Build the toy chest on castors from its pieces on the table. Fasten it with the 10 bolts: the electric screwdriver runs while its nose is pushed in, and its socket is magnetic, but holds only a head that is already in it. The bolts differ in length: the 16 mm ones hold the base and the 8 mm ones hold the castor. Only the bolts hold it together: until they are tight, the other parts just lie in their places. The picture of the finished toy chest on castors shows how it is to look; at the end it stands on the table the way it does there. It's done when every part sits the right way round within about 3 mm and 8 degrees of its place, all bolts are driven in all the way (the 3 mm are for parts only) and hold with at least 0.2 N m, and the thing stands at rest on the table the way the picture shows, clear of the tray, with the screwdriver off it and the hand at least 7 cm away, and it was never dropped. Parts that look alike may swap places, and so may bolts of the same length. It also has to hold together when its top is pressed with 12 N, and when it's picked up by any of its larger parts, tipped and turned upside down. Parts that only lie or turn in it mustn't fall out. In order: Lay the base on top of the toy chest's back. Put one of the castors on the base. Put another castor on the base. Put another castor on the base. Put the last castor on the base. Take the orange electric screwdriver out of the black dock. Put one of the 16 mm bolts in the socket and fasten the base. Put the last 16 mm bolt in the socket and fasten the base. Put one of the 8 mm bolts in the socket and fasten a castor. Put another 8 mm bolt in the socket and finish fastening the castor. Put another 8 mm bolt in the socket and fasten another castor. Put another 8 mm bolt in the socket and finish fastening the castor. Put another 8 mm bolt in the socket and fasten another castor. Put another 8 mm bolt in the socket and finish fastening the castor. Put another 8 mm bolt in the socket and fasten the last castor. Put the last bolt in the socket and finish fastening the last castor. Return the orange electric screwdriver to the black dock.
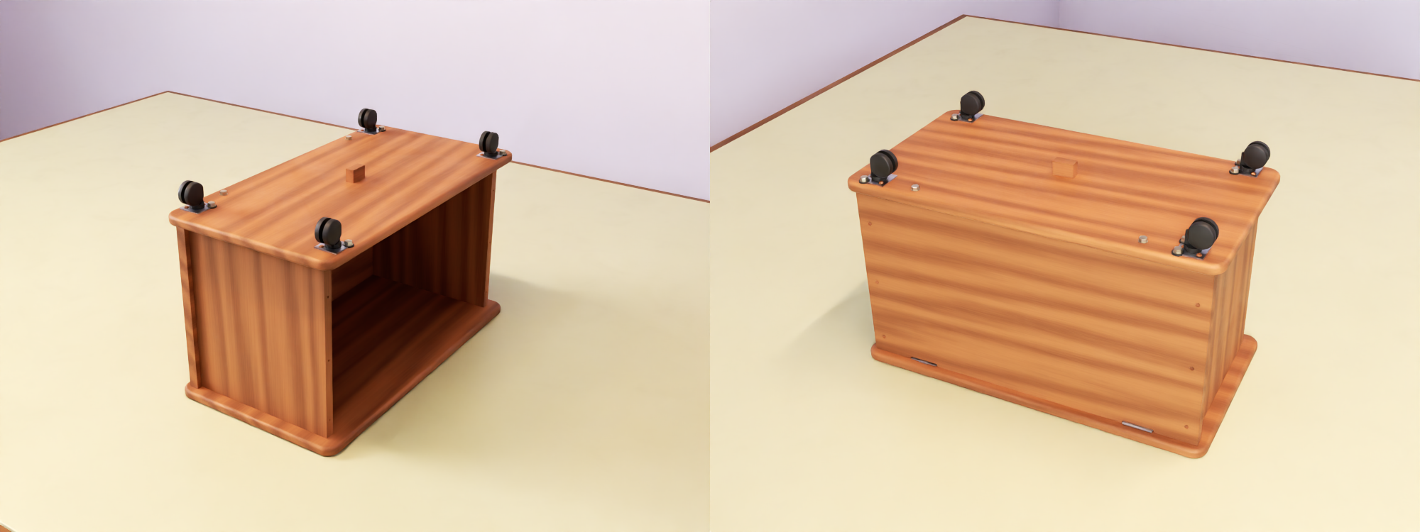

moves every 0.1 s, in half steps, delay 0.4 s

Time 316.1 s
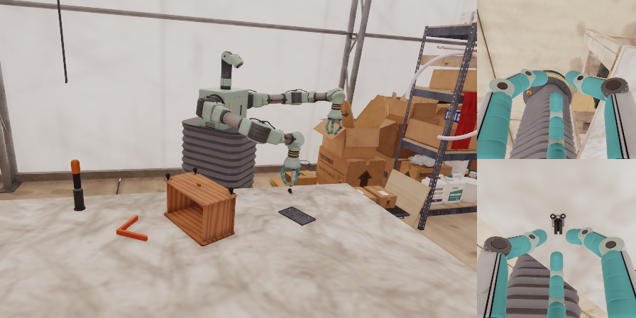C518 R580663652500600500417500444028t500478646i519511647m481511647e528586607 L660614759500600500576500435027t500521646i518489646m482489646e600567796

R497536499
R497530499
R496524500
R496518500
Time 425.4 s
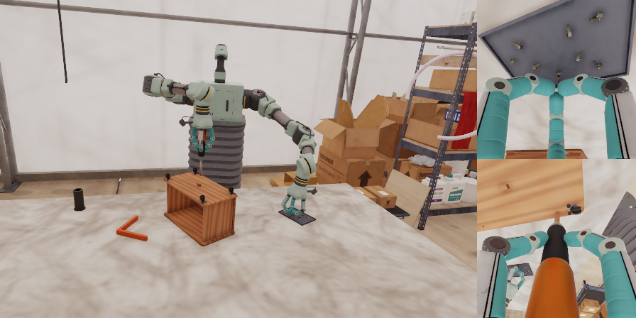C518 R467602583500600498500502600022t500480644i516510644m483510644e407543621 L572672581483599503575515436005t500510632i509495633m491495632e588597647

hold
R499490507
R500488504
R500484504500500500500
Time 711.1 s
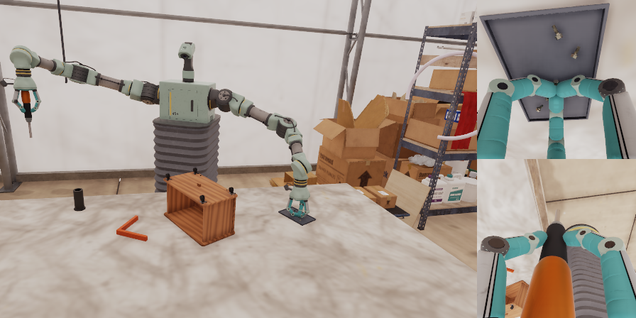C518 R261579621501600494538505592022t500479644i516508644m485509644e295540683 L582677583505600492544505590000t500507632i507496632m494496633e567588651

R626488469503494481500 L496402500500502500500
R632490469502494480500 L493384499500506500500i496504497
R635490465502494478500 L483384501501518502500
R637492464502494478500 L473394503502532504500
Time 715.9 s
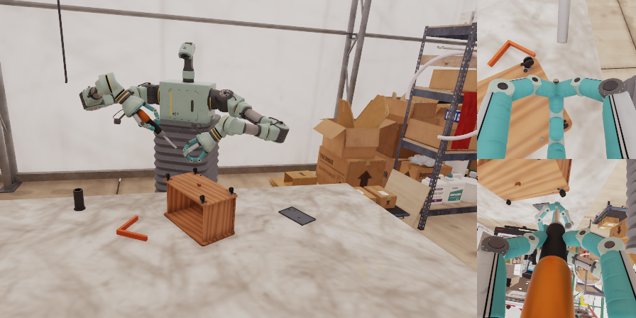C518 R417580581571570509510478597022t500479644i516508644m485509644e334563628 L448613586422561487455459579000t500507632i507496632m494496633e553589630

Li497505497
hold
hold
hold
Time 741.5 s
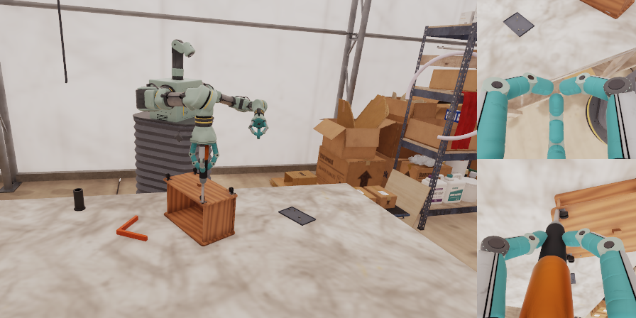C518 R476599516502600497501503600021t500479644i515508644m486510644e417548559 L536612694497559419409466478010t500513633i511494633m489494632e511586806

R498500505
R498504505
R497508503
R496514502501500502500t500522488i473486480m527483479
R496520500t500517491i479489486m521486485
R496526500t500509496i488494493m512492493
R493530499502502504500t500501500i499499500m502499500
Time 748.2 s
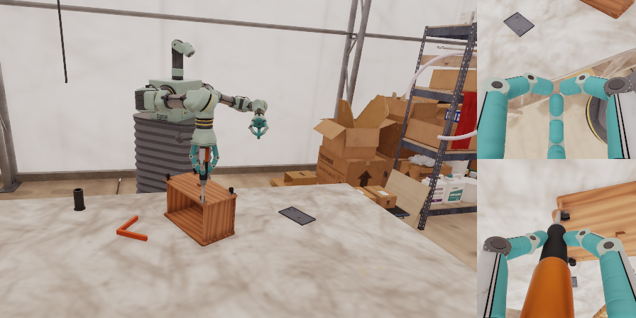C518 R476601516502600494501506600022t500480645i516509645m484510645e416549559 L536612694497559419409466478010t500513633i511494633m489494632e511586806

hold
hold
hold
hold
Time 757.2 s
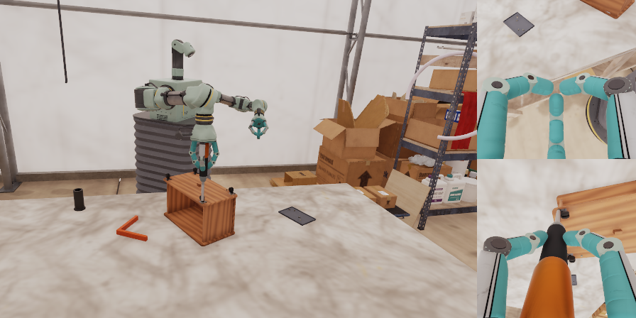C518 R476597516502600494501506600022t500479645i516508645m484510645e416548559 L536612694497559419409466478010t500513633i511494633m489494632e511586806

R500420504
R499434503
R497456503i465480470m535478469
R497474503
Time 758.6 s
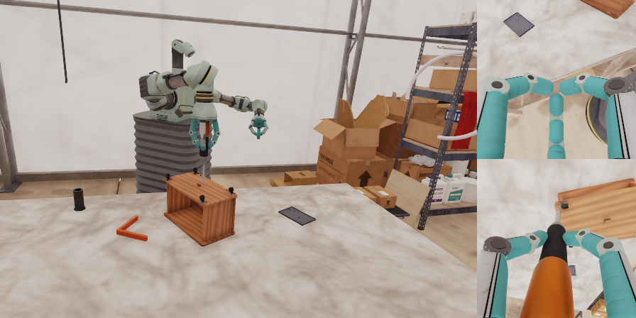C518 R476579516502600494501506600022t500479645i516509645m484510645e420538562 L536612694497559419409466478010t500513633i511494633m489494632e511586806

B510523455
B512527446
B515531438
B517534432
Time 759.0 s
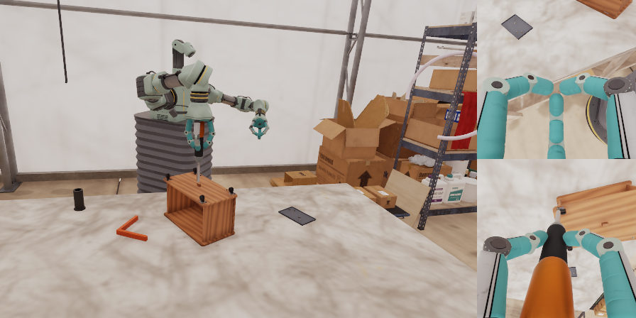C518 R470579515502600494505506600022t500479645i516509645m484510645e417538564 L537612691494559420408466482010t500513633i511494633m489494632e517586804

B518537426
B519539420
B520542416
B521543413
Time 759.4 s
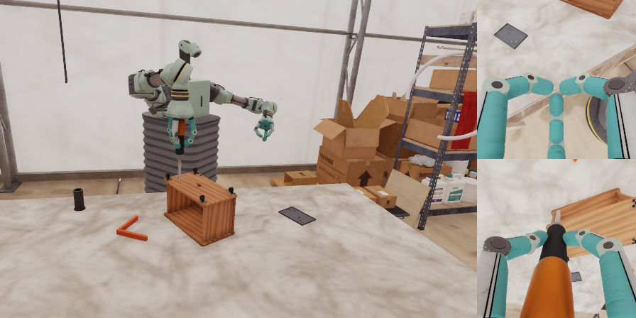C518 R452579518501600493519506598022t500479645i516509645m484510645e405537572 L543612682483559421406466495010t500513633i511494633m489494632e538586796

B522544412
B522544411
B522544412
B521542413
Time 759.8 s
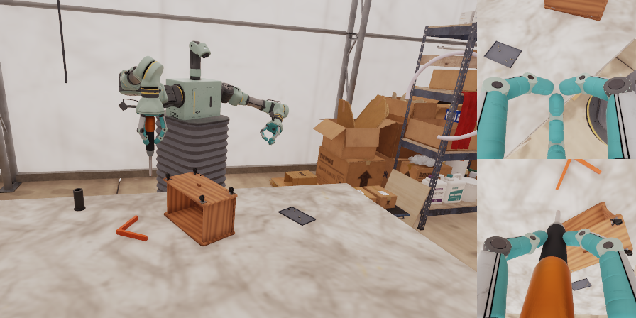C518 R424579524500600494539506592022t500479645i515508645m484510645e391538588 L548612665466559427407466515010t500513633i511494633m489494632e569586778

B521541416
B519539420
B518537425
B516534431
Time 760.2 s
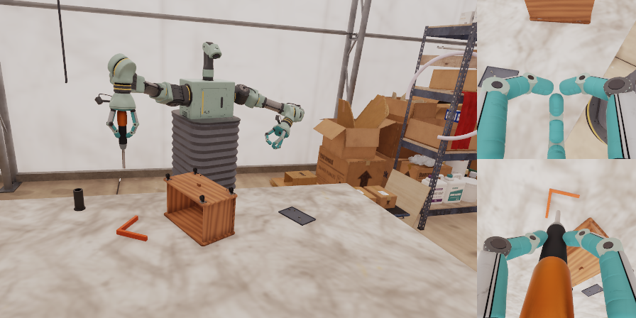C518 R396579540498600494561506579022t500479645i515508645m484510645e379538610 L550612646449559437414466538010t500513633i511494633m489494632e598586750

B515531438
B513527446
B510523455
B508518464
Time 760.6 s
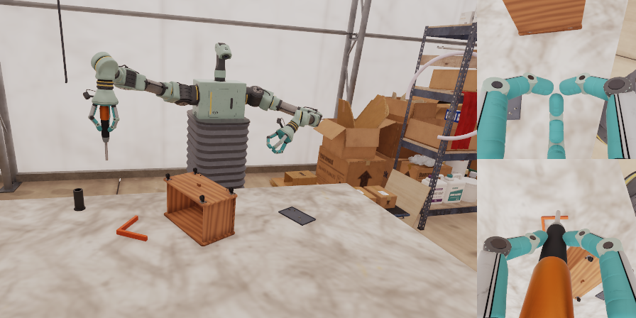C518 R373579559497600494577506564022t500479645i515508645m484510645e372538632 L548612628436559450425466556010t500513633i511494633m489494632e618586719

B506513474
B504508484
B501504493
hold
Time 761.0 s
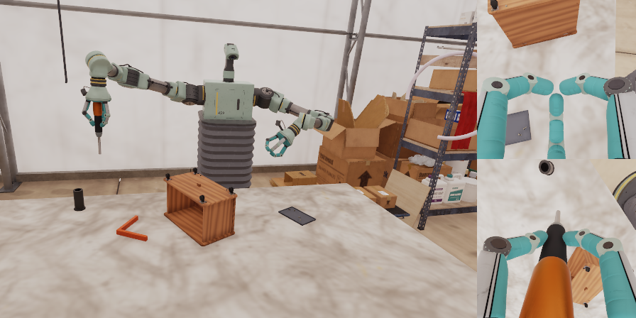C518 R361579575496600495586506551022t500479645i515508645m484510645e371538647 L544612616429559461434466567010t500513633i511494633m489494632e627586696

hold
hold
hold
hold
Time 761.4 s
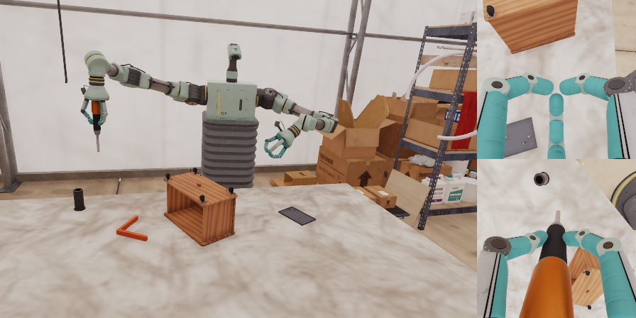C518 R357579581496600495588506546022t500479645i515508645m484510645e371538653 L542612612427559465438466570010t500513633i511494633m489494632e629586687

hold
hold
hold
hold
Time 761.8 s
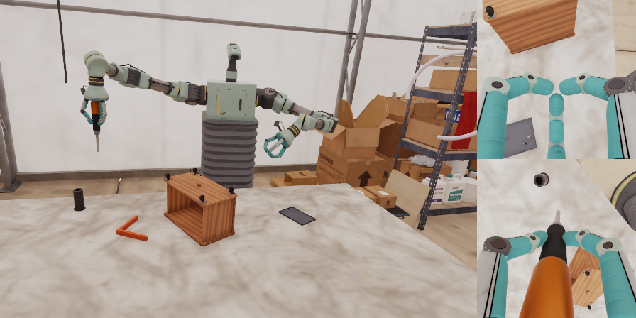C518 R357579582496600495588506546022t500479645i515508645m484510645e371538652 L542612613428559465438466570010t500513633i511494633m489494632e629586687

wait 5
L503500501
L510506498500500496500
L520518490502502488500
Rm536478468 L536536476502504480500
L548554465505506470500t500499500i499500500
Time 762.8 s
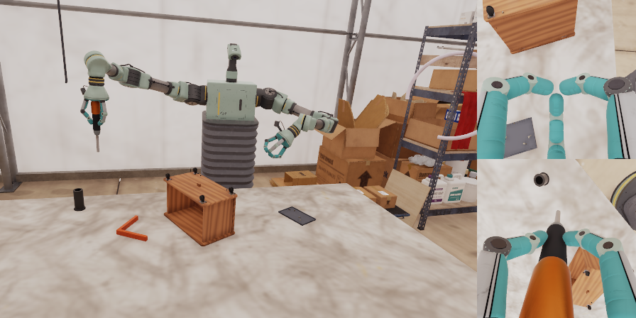C518 R357579581496600495588506546022t500479645i515508645m484510645e371538652 L542612613428559465438466570010t500513633i511494633m489494632e629586687

L561574453506506463500
L570586445507508456500m501501500
L577594440510508452500
L580596438511510450500i500501500
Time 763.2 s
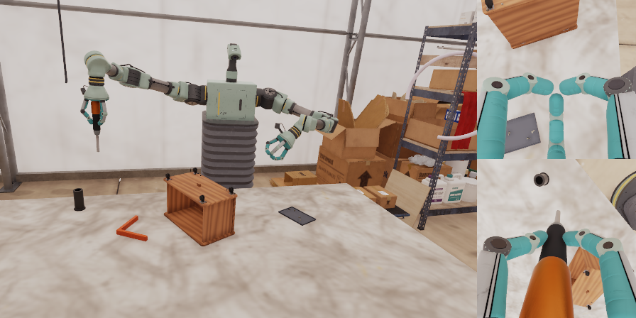C518 R357579582496600495588506546022t500479645i515508645m484510645e371538652 L545615611431564466437469571010t500513633i511494633m489494632e629586686

L580596436511510450500
L577594435511512450500
L578594433511512450500
L579594435513512449500t500499500i499500500m501500500
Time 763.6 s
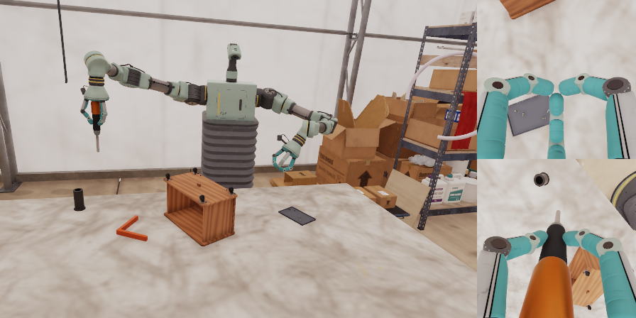C518 R357579581496600495588506546022t500479645i515508645m484510645e371538652 L555629602445579472434480572008t500512633i510494633m490494632e626585680

L579594435513512449500t500497498i496502497m504502498
L574594439512512452500t500495497i492504495m507504496
L564594445513510458500t500500501i500500501m500500501
L551590455510510466500t500501502i501499502
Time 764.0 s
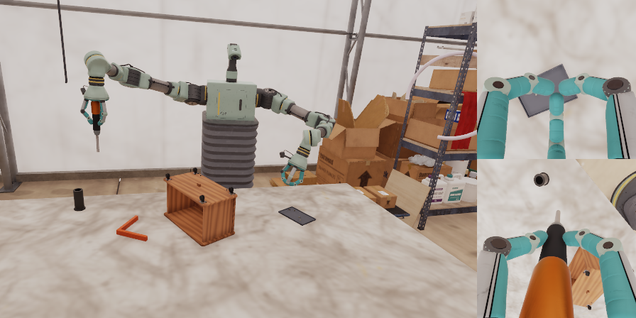C518 R357579581496600495588506546022t500479645i515508645m484510645e371538652 L568644592465592480435492576008t500512633i510494633m490494632e620584669

L537584469507506475500
L523574482504504483500
L514556492
L506540500
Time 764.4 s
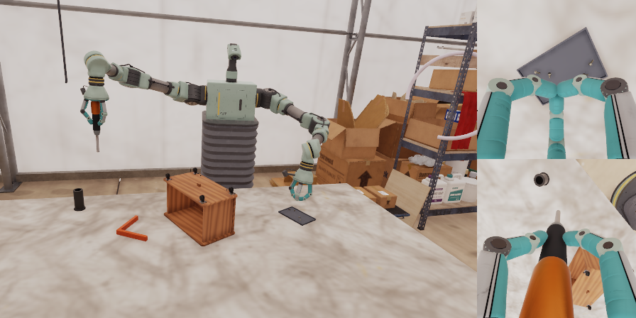C518 R357579581496600495588506546022t500479645i515508645m484510645e371538653 L579659583487599489439501579002t500510632i507496631m493496632e610585657

hold
hold
hold
hold
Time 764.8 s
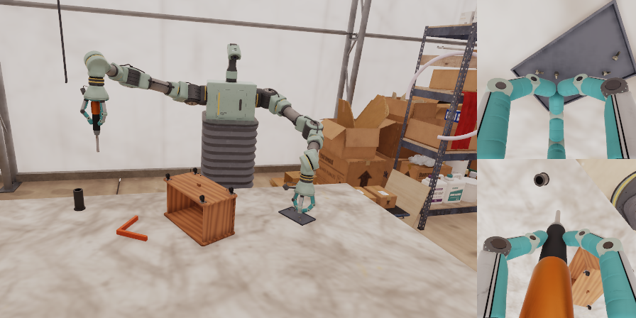C518 R357579581496600495588506546022t500479645i515508645m484510645e371538653 L583670580496600492441504581004t500510633i508495632m491495633e601589651

hold
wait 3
L502500504
L503504503
L503510503499498503500
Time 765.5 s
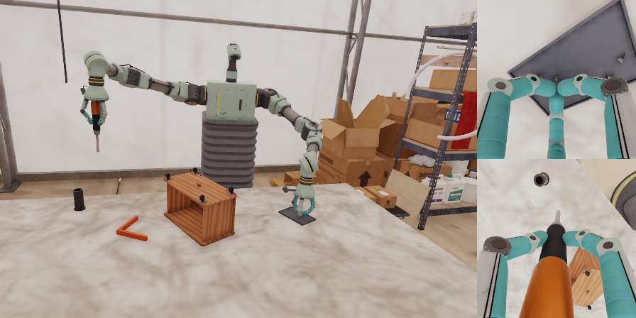C518 R357579581496600495588506546022t500479645i515508645m484510645e371538653 L583672580496600492441505581004t500510633i508495632m491495633e599591650

L503516501
L503520501500498504500
L501518502
Ri466480471
hold
L502500504
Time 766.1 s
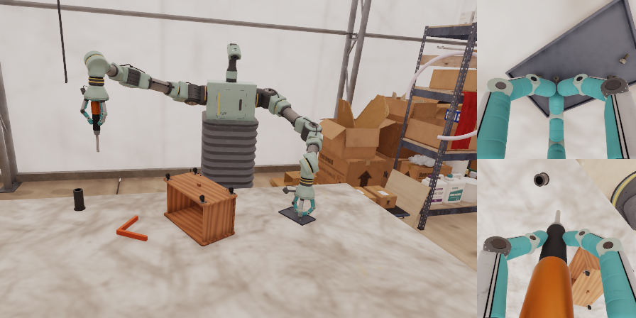C518 R357579581496600495588506546022t500479645i515508645m484510645e371538653 L584674580496600492441504580004t500510633i508495632m491495633e599592650

Rm535478468
hold
hold
hold
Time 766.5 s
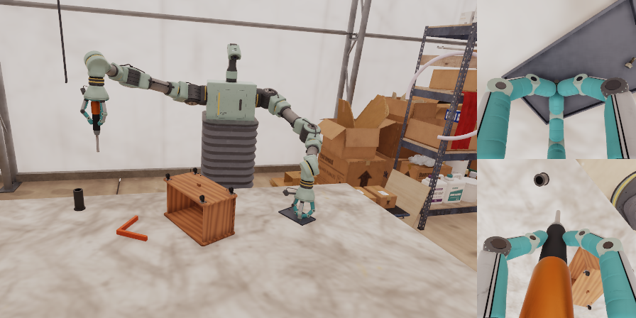C518 R357579581496600495588506546022t500479645i515508645m484510645e371538653 L583676579495600492440503580004t500510633i508495632m491495633e598593650

hold
hold
L502498504
L502500504
L502502504
hold
L502502504
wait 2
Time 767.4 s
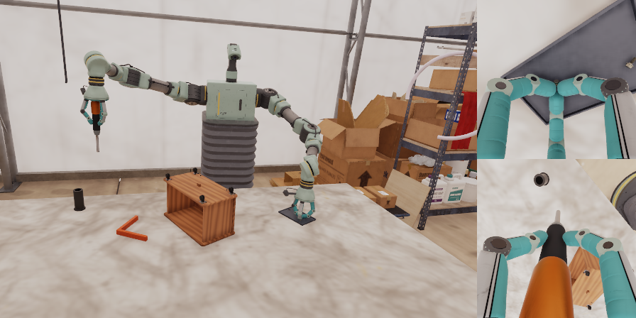C518 R357579581496600495588506546022t500479645i515508645m484510645e371538653 L584677579495599492440504580004t500510633i508495632m491495633e598593650

Lt500495500i496502500m504503500
hold
Lt500495500i496503500
Lt500499499i498502498m502501499
L499502503t500497497i496503495m504502496
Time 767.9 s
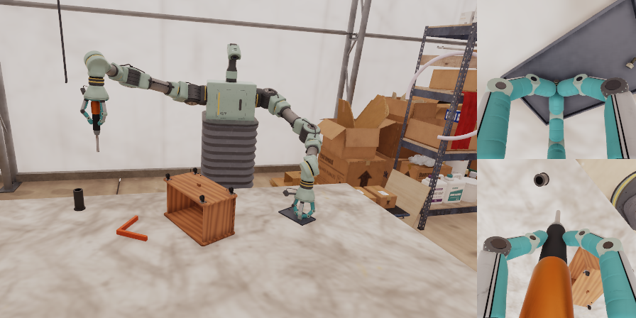C518 R357579582496600495588506546022t500479645i515508645m484510645e371538653 L584677579495599492440504580004t500510633i508495632m491495632e597593650

L499500503
Lt500496497i495504496m506503496
L502498504m505503497
hold
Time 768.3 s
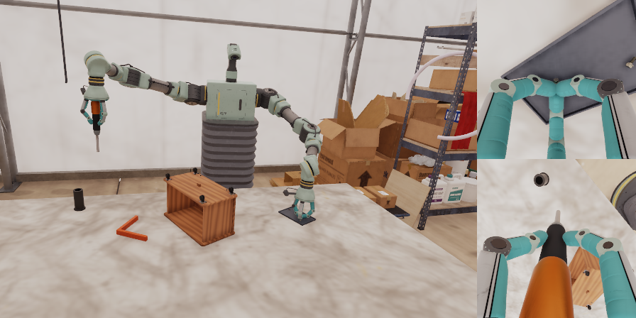C518 R357579582496600495588506546022t500479645i515508645m484510645e371538652 L584677579495599491440504580000t500507634i507496634m493496633e597593650

L502500504
hold
hold
L502502504
hold
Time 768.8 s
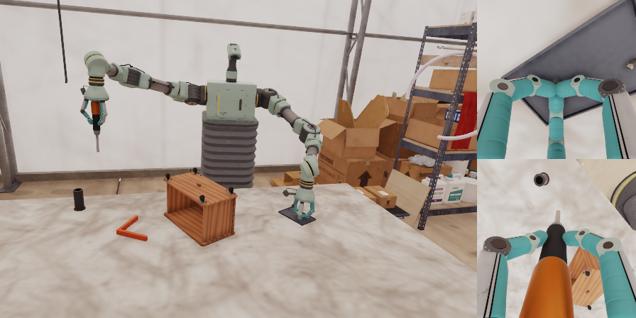C518 R357579581496600495588506546022t500479645i515508645m484510645e371538653 L583677579495599492440503580000t500507632i507495633m494496632e597593650

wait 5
Le493474483
hold
hold
R513494505500498500500 L502498504
R526492506501494497500 L502496504
R553490508503488492500 L502484506
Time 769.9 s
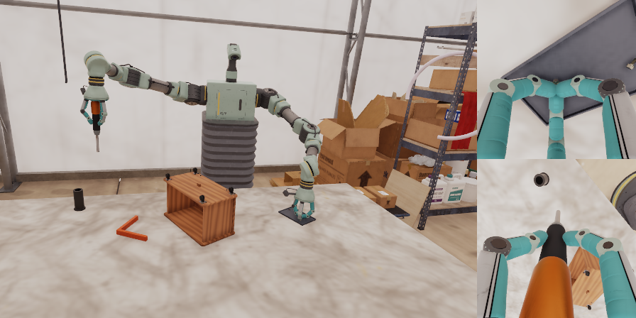C518 R357579581496600495588506546022t500479645i515508645m484510645e371538652 L583677579495599492440504580000t500507632i507495633m494496632e597593650

R579488508506482489500 L500470506
R605486508506476484500 L494448511498498505500
R623486509508470482500 L483430516496496510500
R635486513507468480500 L466414527492494518500
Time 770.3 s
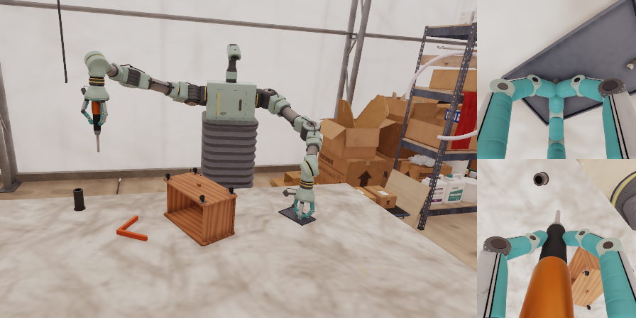C518 R358579582496600495588506547022t500479645i515508645m484510645e371538653 L584677579495600492440504580000t500507632i507495633m494496632e597590648

R641486515508466477500 L449404539489492526500
R643488516507466475500 L434398549488492533500
R645488515507466475500 L424396558488490540500
R646488513504466474500 L421392559487490542500
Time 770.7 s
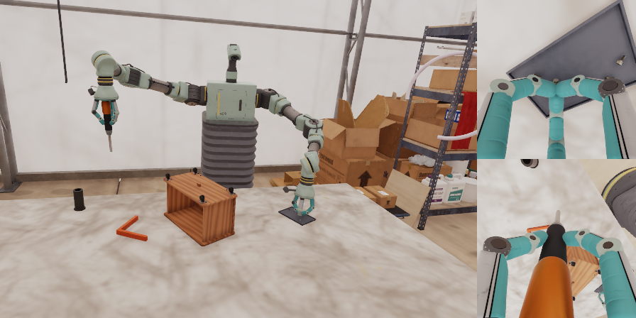C518 R371578582503600498583499556022t500479645i515508645m484510645e371537652 L583672580493599491440503580000t500507633i506496633m494496632e601586650

R646488513503466475500 L419390560488490544500
R646488513502466473500 L416390559489490546500
R647490514500466474500 L414390560489490546500
R646490517500468474500m535477468 L417392561490490548500
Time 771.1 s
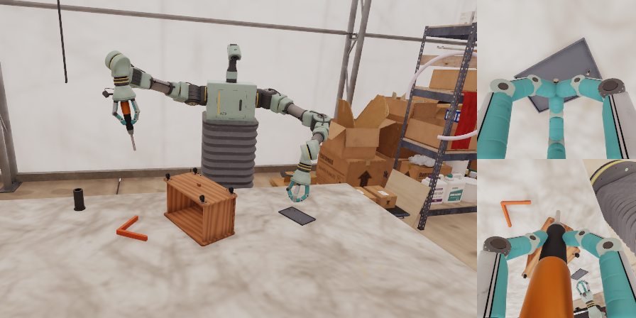C518 R392577584514599504571487570022t500479645i515508645m484510645e373537650 L573657586479597484436499577000t500507633i506496633m494496632e612580658

R643490516500468474500 L419394560490490548500
R643488516499468472500 L419394560490492548500
R642488514497468471500 L419394560491492545500
R644490513497468471500 L423402558492492542500
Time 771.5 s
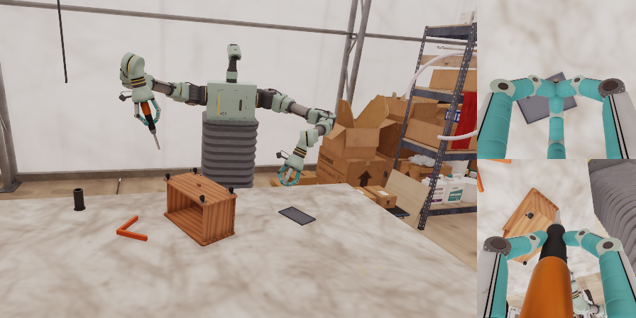C518 R414576586526596509555478581022t500479645i515508645m484510645e377539645 L560641594459588477433489574000t500507633i506496633m494496632e621578667

R644490513495470472500 L432412555493494540500
R644488512495470472500 L445430545494496533500
R644486512494472470500 L462448533495498524500
R643484510494472470500 L476468521
